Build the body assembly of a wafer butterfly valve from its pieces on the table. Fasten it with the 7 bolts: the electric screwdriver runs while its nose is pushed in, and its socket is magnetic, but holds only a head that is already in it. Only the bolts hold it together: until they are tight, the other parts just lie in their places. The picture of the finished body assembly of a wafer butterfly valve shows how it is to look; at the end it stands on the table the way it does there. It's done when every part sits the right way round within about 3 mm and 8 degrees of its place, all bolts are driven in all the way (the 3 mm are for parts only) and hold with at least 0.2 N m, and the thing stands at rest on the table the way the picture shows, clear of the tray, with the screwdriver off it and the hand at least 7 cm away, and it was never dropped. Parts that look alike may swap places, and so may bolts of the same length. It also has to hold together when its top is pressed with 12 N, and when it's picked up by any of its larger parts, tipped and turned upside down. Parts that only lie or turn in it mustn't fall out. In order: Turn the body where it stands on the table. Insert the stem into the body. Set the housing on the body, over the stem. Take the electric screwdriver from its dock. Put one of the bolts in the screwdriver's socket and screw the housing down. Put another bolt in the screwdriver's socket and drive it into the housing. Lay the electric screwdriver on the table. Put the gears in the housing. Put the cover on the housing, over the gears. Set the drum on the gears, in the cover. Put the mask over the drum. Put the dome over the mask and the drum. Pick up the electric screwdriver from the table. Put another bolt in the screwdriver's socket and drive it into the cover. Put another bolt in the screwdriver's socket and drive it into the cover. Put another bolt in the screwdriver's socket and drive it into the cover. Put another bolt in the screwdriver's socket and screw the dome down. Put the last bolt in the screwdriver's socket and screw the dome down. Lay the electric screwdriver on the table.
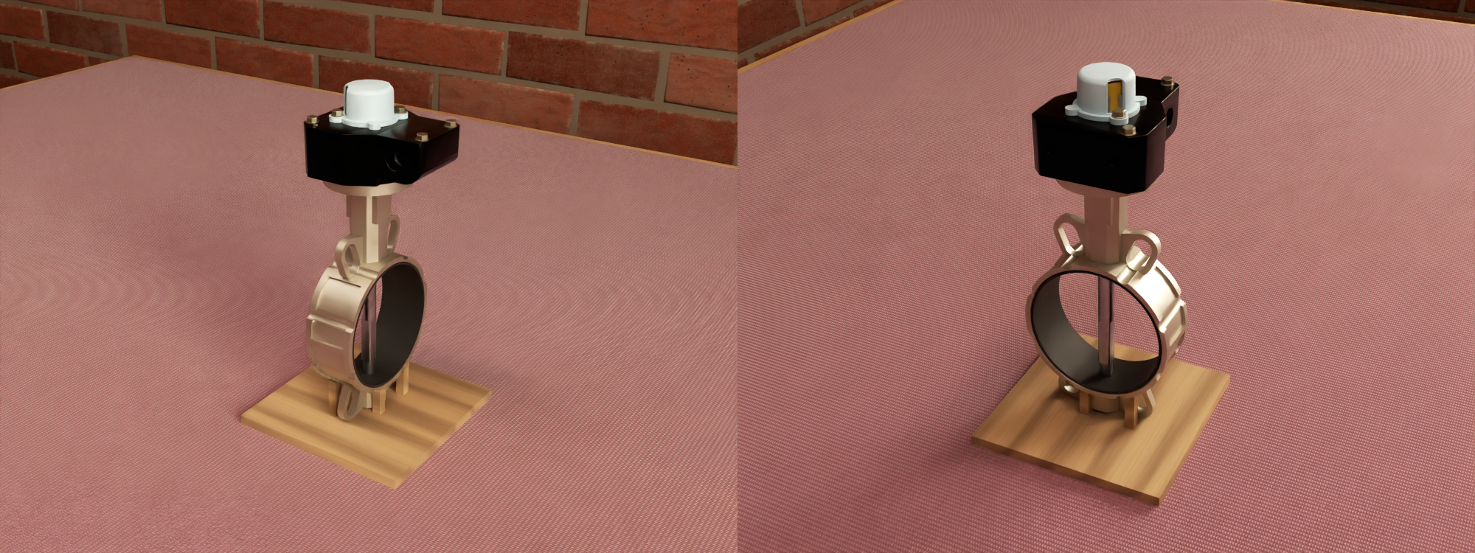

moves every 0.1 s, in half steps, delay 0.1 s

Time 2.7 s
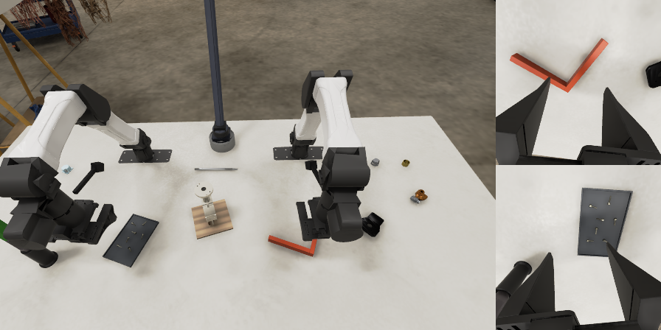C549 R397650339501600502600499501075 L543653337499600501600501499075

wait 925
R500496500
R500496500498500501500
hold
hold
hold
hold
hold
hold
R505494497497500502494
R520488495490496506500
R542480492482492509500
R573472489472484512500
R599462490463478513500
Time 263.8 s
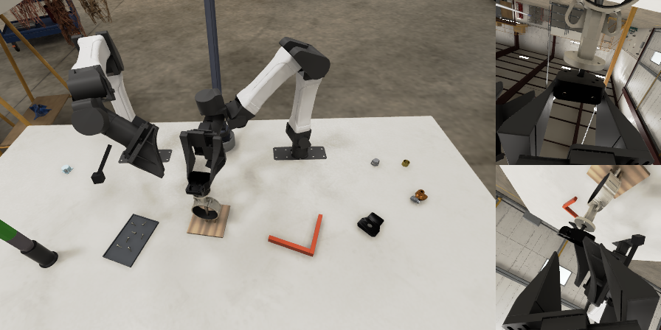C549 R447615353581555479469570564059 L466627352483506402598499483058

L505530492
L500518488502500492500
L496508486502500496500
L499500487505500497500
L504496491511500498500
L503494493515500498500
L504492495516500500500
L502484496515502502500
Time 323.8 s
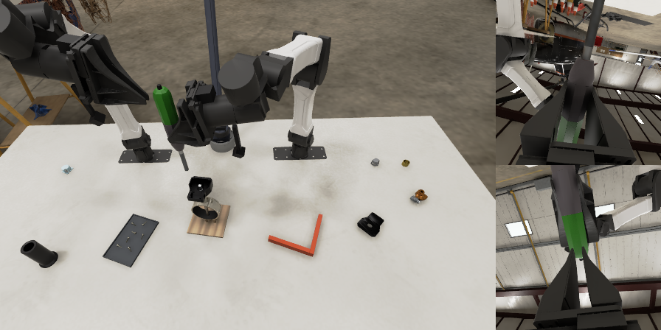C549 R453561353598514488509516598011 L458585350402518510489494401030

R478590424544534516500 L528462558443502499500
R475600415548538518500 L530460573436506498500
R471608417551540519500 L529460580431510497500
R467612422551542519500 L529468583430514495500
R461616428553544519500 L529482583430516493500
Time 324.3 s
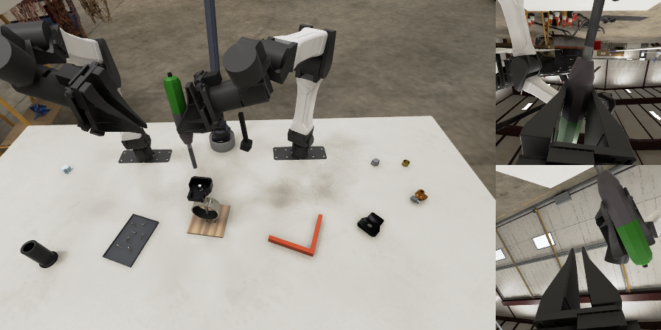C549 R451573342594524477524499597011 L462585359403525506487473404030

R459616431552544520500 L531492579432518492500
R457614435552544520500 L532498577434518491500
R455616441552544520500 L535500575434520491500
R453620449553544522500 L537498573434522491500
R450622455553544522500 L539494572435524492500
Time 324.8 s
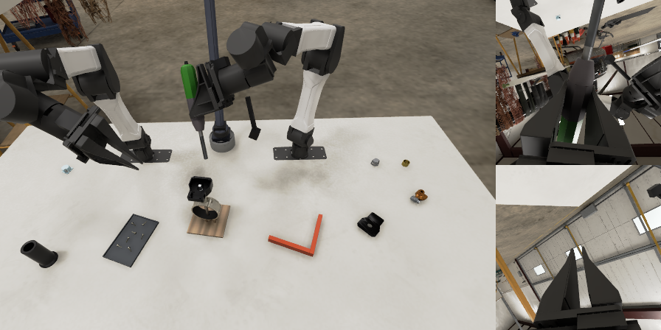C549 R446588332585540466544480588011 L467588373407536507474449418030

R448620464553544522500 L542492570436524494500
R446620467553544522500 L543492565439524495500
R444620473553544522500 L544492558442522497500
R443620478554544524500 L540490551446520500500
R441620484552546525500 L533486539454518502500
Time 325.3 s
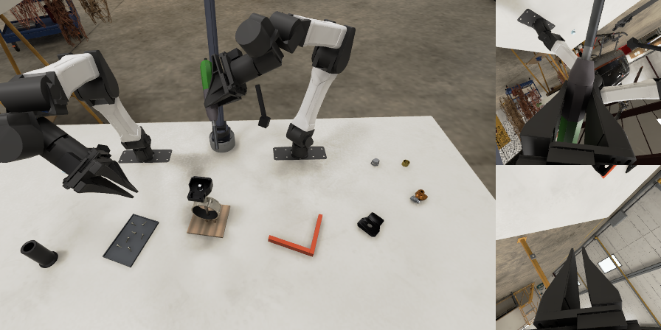C549 R439604326573556461563467570011 L474591386411545509460433438030

R441618491552546525500 L525484530460514503500
R438616497550546526500 L516480519468512505500
R437614500550544526500 L510478513474510506500
R435612504549544527500 L505478509
R434614507549544527500 L503476505
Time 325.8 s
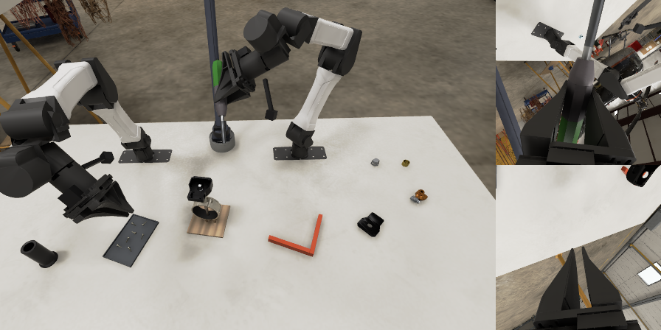C549 R431620324557573462580462546011 L479593390413550508454426451030

R433614512548544530500 L498468504484506512500
R431610518548544530500 L493458500484504516500
R432608522546544531500 L490454499485504518500
R430604528545544532500 L490452499
R431604532544544534500
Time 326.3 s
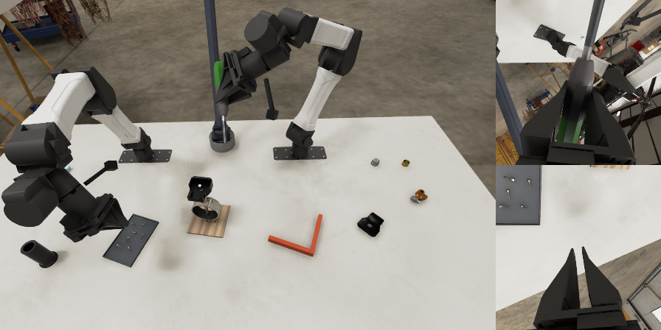C549 R422635325539587470592467521011 L479593391414550507453426452030

R430602535544544534500
R430600530539544535500
R429602521533544536500
R430604523530542535500
R433604528529540534500
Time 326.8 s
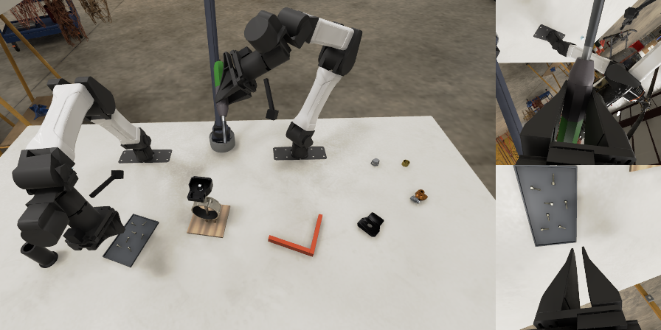C549 R413650329518597482598481495011 L479593391414550507453426452030

R444604527525532530500
R456600519519526524500
R470592513
R480582505506512510500
R485568502504508507500
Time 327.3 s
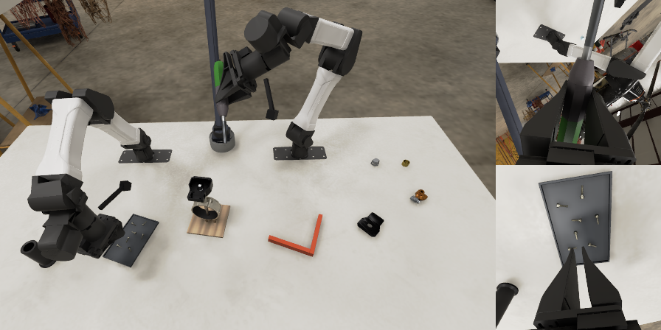C549 R406665334502600494598496480011 L479593391414550507453426452030

R489556497
R489544497502506503500
R490536499
R493522500501504502500
R499504498498502501500
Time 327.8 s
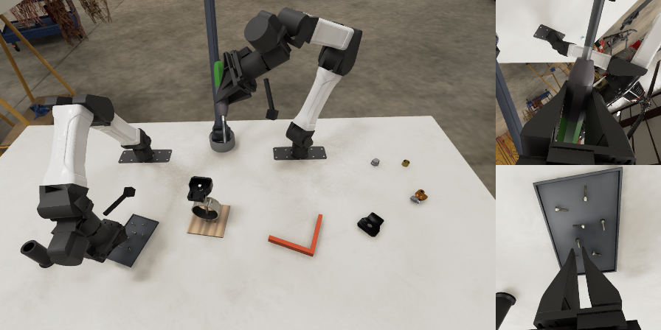C549 R406671334501600494598498480011 L479593391414550507453426452030

R501498497497500499500
R501498497
R501498497
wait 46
R499502498
R501516502501496502500
R502530503503490505500
R502536503
R500540504
R500540504
R500540504
R500538504
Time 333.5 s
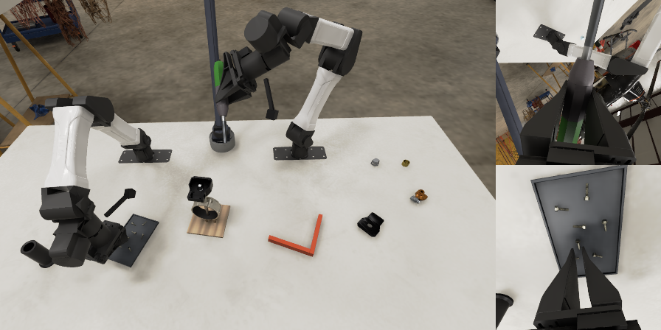C549 R406673334501600493598498482011 L479593391414550508453426452030

R500536504
hold
R501526506504496502500
R501512502503498501500
R502498499499500498500
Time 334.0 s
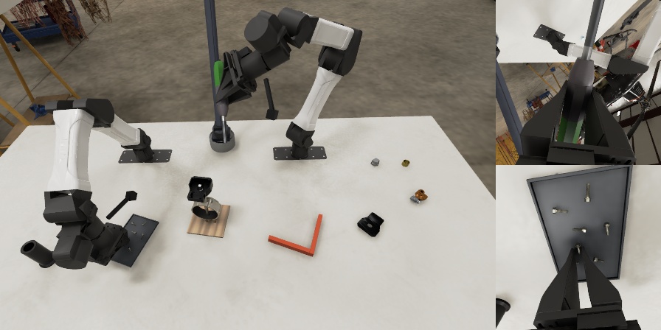C549 R406675334500600493598498482011 L479593391414550508453426452030

R502496499
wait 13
R502500499
R500500500
R500502500500500500500
R500502500500500500497
R500502500500500500504
R500502500500500500504
R500502500500500500504
R502502499500500500504
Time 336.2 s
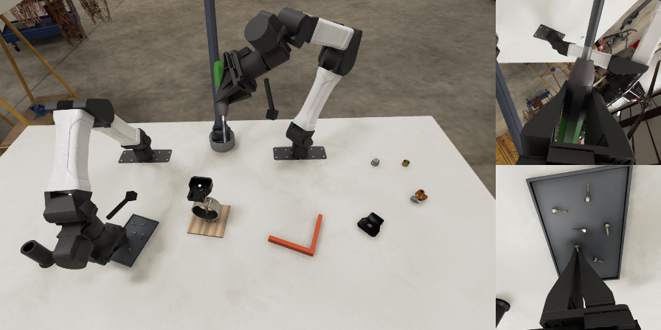C549 R406675334501600493598498482002 L479593391414550508453426452030

hold
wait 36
R500488500
R502458499497500499500
R510430497493500497500
R527412491492502491500
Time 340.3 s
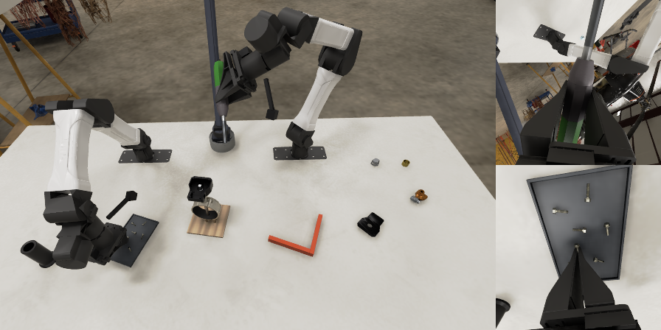C549 R406674334501600494598498482002 L479593391414550508453426452030

R552396478485504483500
R580388466478508471500
R599392462476508463500
R604406464476506461500
R597420463477506462500 L490454499485504518500
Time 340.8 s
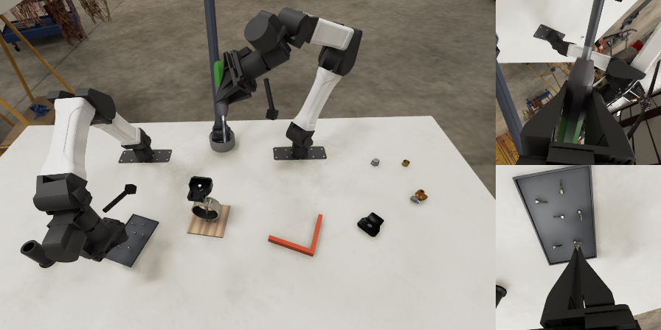C549 R414661329509599486597488481002 L479593391414550508453426452030

R590428463478506464500
R593426461477506462500
R610414462475504454500
R628398465475502447500
R643386475477500442500
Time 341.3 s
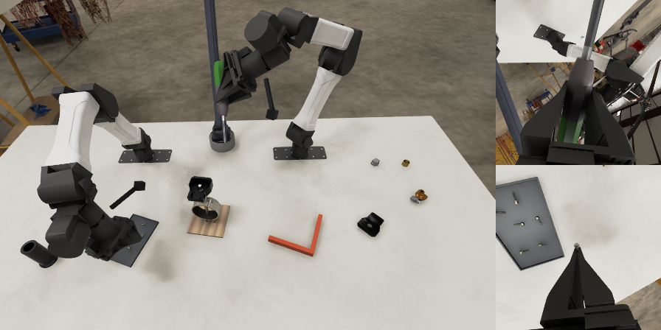C549 R427654325526594479593470479002 L479593391414550508453426452030

R651374484481496437500
R651370496484494435500
R647366508488490433500
R642366523493488434500
R635364536499484436500
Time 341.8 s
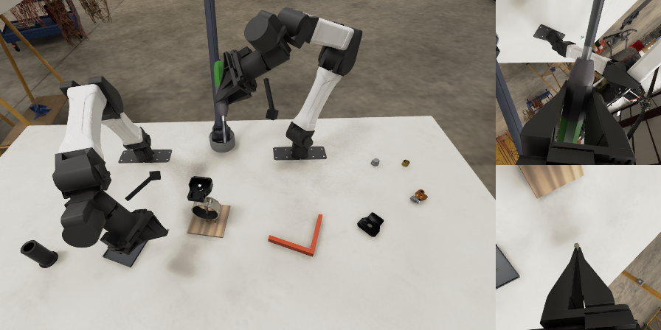C549 R449641325553581476580443483002 L479593391414550508453426452030

R629362549503482435500
R622362560509478437500
R614368574514474441500
R601380579518474448500
R581402577519476458500
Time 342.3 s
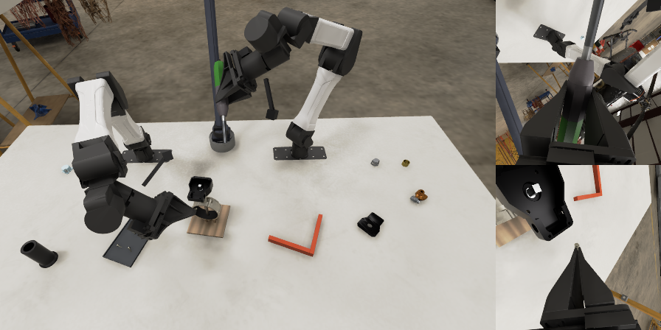C549 R467629332574565486564424485002 L479593391414550508453426452030

R563422574522478466500
R546438570523482472500
R537446569523484477500
R531452572525484480500
R528454579529484483500
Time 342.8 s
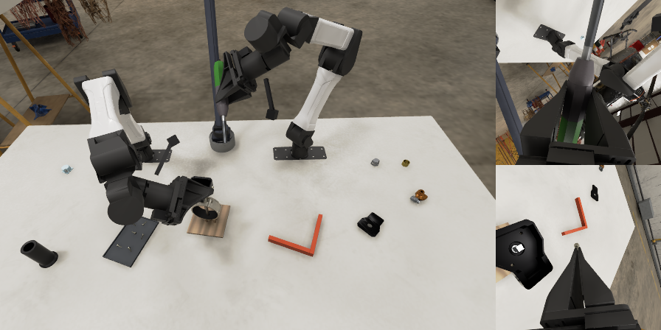C549 R479620343585552503551416481002 L479593391414550508453426452030

R524456583531482486500
R525456588534482487500
R524452595536480486500
R524450595533480485500
R521448590525482483500
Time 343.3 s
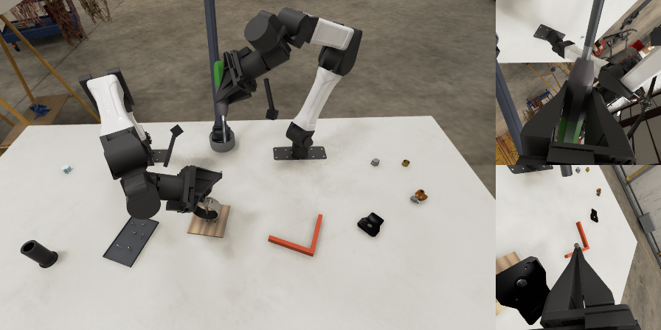C549 R484616353588545518548417473002 L479593391414550508453426452030

R516446577517486485500
R505450567512490488500
R500452554
R496458544
R495464538
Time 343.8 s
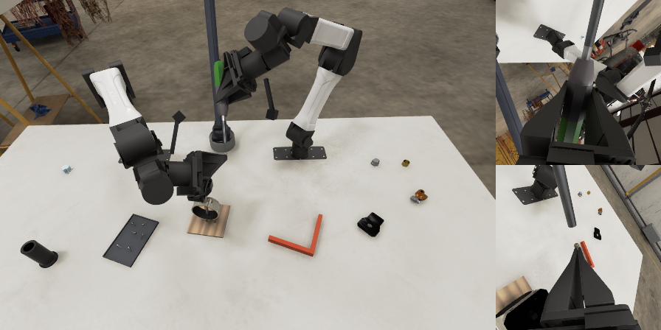C549 R486611364588539527547417468002 L479593391414550508453426452030

R497470530
R499478522
R499490510501498497500
R500496504502500499500
R499496503
hold
hold
hold
R500496504
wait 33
R501496506501498497500
R505496513504496495500
R508496516506494494500
R507496519
R506492522507492496500
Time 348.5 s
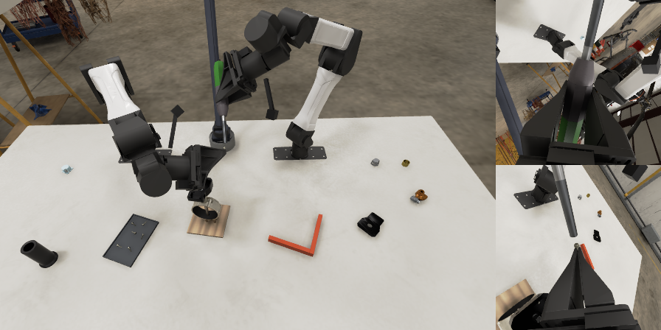C549 R486610366588538527546417467002 L479593391414550508453426452030

R504482526502492496500
R501476525502490496500
R501476525
R500474523
R501474521
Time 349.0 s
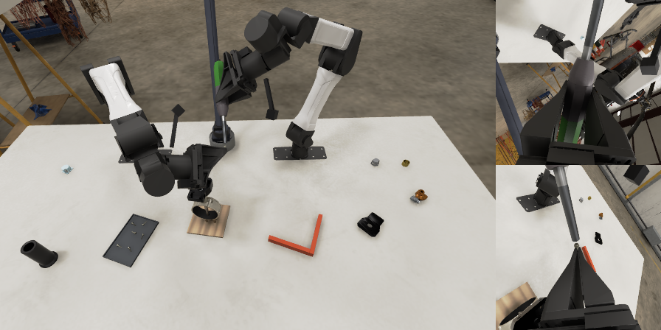C549 R486610368588538529547418467002 L479593391414550508453426452030

R500474519499492494500
R501472521500492493500
R501470521499492491500
hold
hold
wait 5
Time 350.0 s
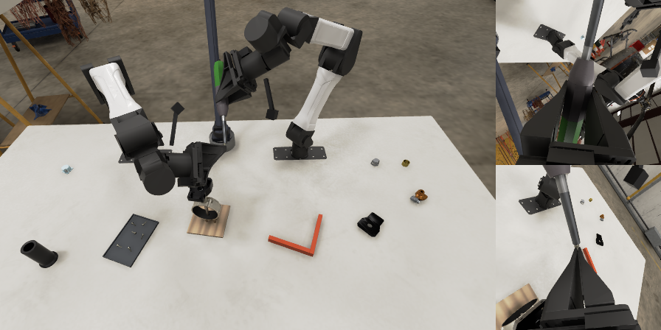C549 R486609368587538530547418467002 L479593391414550508453426452030

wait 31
R501474518 L491454496
R503480512501496495500 L490458492486502515500
R503482510 L492462486485498514500
R508478516503494493500 L492466484486496511500
R509474523 L492468479
R510476524 L494468478486494511500
R510478524501494495500
R506476526500496496500
R504476530500498496500 L493468481486496511500
R501476530498500497500
R500474528495504499500
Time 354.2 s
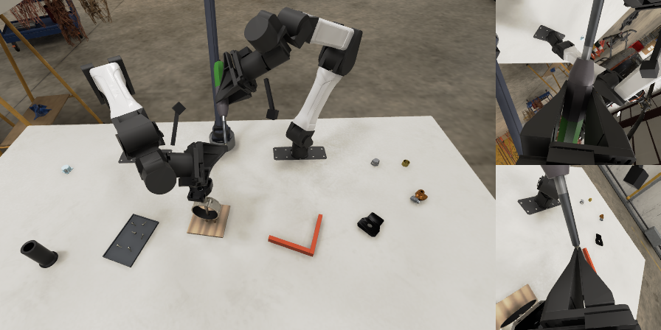C549 R487609369587538530547418466002 L480593390414551506453426452030

R499474526493506500500
R499472526491508501500
R498470527493506500500
R498468527495504499500
hold
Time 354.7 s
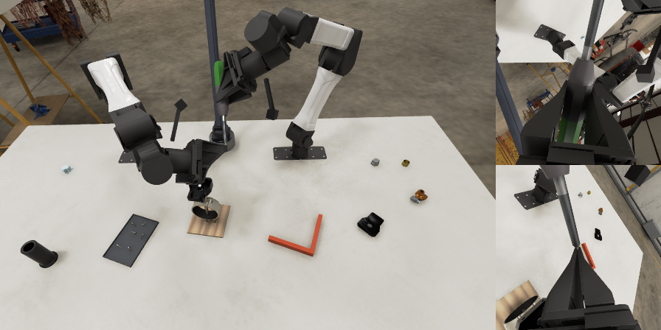C549 R487608369588541524547418467002 L480593390414551507453426452030

R500468531 L492468479
R499464538499494491500 L495472475485494509500
R500460542501492490500 L497476472485492506500
R499458545503490489500 L498478469485490506500
R498456548503488489500 L497480467485488506500
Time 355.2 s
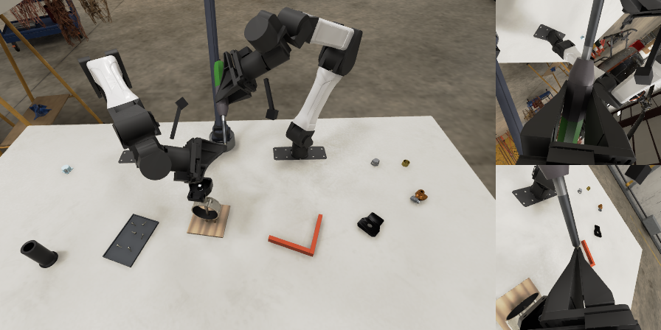C549 R486608368588542521547418467002 L480593390414551507453426452030

L496480465485486509500
L495480464485482514500
L495480464485478518500
L495478464486476523500
L495476464487474524500
L494474462488472526500
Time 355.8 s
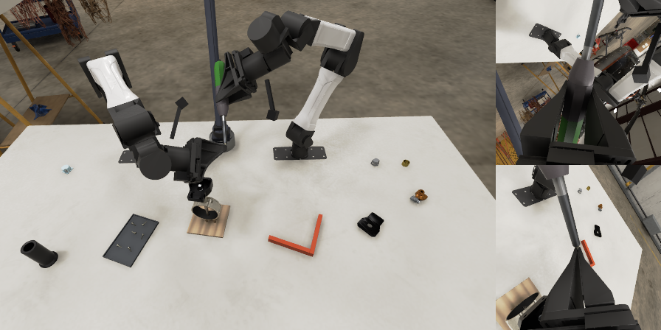C549 R486608369588542521547418467002 L480593390412547504458424451030

L495474464487470529500
L495472464488470531500
L496472463489468532500
L497470464490468534500
L498468466491468536500
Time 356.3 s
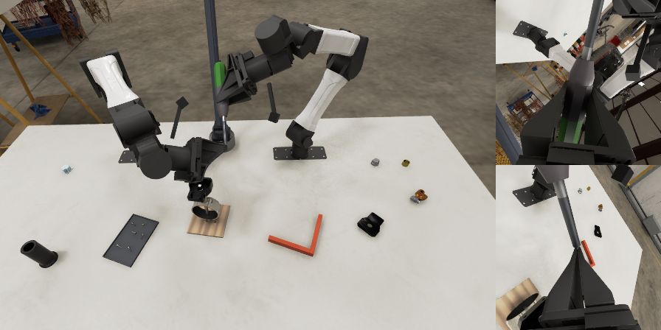C549 R487608369588543521547418467002 L480593390407537497469419450030

L498468466493468535500
L501466467493468535500
L502466468494468534500
L503468470494470534500
L506468471493470532500
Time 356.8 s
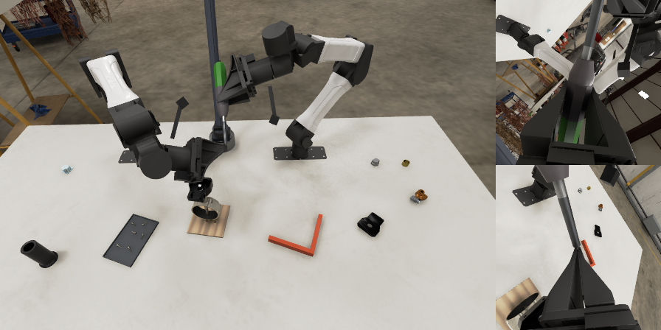C549 R487608369588543521547418467002 L480593390404525488485416448030

L506470471495472531500
R498458543 L507468473494476529500
R498464536501490490504 L504460479493482527500
R499472529500494493500 L503452486492488526500
R498478520498496497500 L501444495489492525500
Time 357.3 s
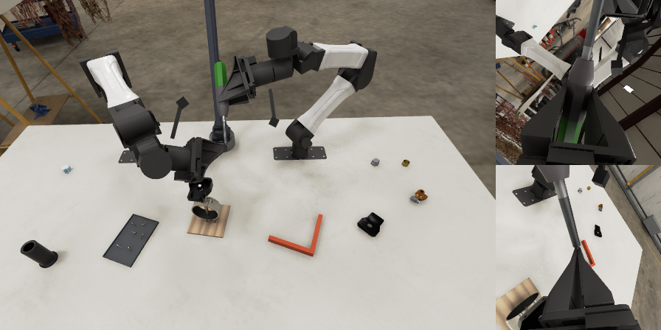C549 R487608369588543521547418467001 L480593390403514481498415447030

R499482514496500498500 L499438498488496526500
R499484514 L500438500
hold
hold
L501440497
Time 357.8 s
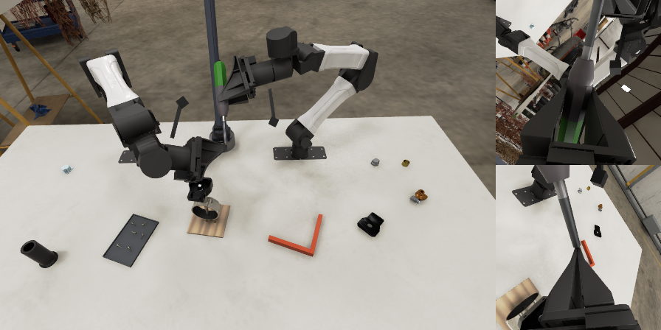C549 R486608369588543520548418467001 L480592390403512480500415447030

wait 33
R500488512
hold
hold
hold
hold
hold
hold
hold
hold
hold
hold
hold
hold
hold
hold
hold
hold
hold
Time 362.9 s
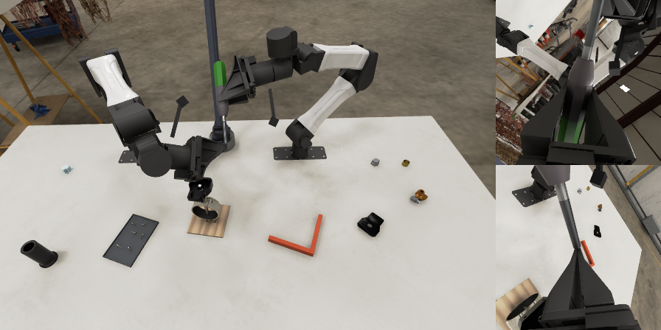C549 R487608369588543520547418467001 L480592390403512480501415447030

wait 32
R498486513498498497514
R498488508498498497513
R498492504499498498500
R498494501
R500494500499500498500
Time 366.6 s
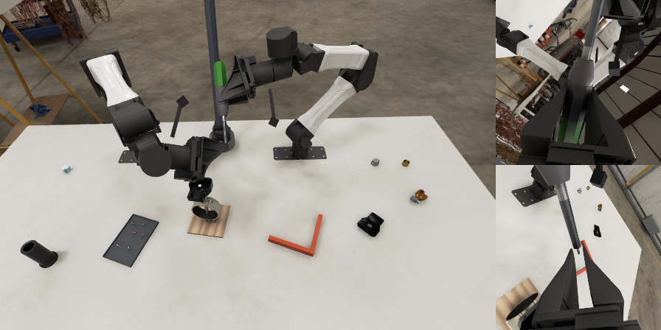C549 R486608369588543520547418467014 L480592390403512480501415447030

R492496491
R482498478501498497500
R473502463
R466506451502498499500
R465512446
R472514456
R478512471
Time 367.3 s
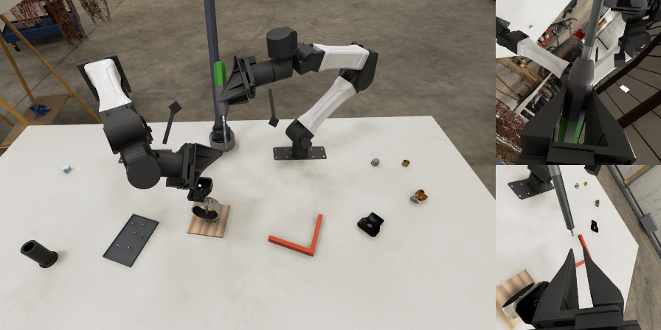C549 R482609361588543518547418467014 L480592390403512480501415447030

R486506480
R492502486
R494498490503496498500
R496498493
hold
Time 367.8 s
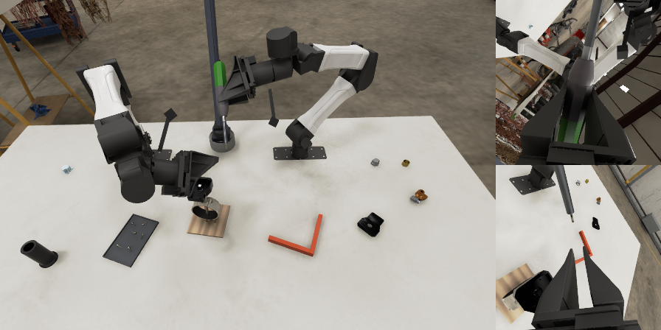C549 R480610358588544519548419467014 L480592390403512480501415447030

hold
hold
hold
hold
hold
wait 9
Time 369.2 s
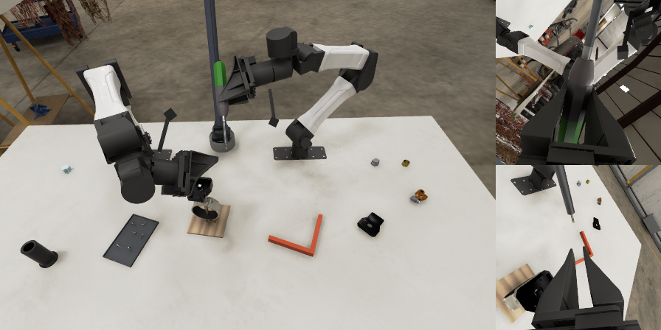C549 R480610359587544520548419467014 L480592390403512480501415447030

hold
hold
hold
hold
hold
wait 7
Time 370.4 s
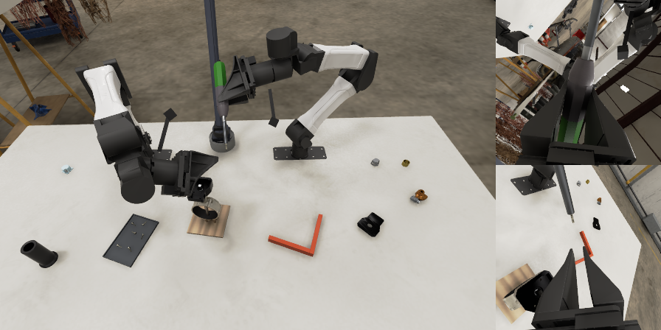C549 R480610359587544520548419467014 L480592390403512480501415447030

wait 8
R492500495497500502500
R484508496489506509500
R473514493481510516500
R465522488471514522500
R456524484464516529500
R448522480456518531500
R443522476452518533500
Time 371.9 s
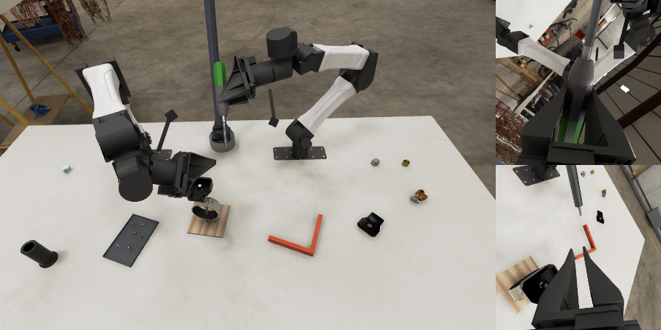C549 R478613358585551515553421470014 L480592390403512480501415447030

R437526472452518536500
R430530469451518539500
R427528467452518540500
R422526467451518543500
R418520468451518543500
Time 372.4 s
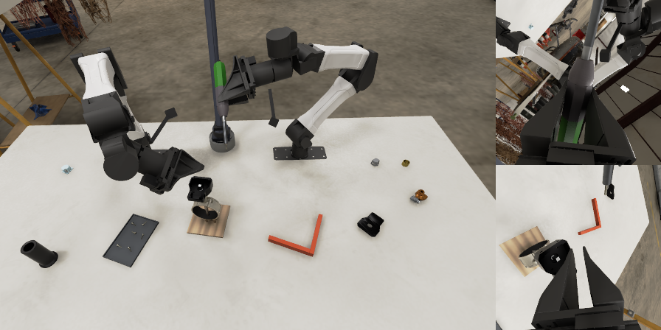C549 R470616356576565497563425481014 L480592390403512480501415447030

R413516471452518545500
R408512471455518546500
R404510471455518546500
R399506472458518546500
R394504475460518547500
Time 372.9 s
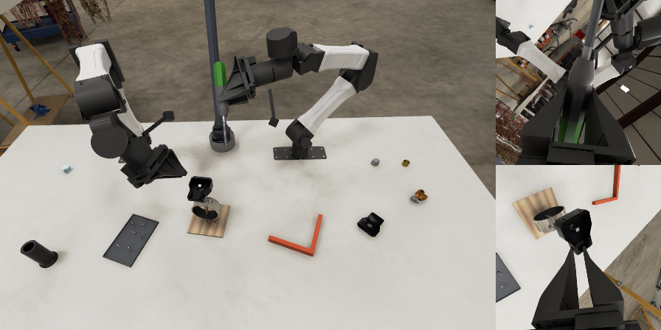C549 R458618352557577472579439492014 L480592390403512480501415447030

R390498480460520547500
R388494483461520549500
R383490488463520550500
R383486491464520549500
R380482495465522551500
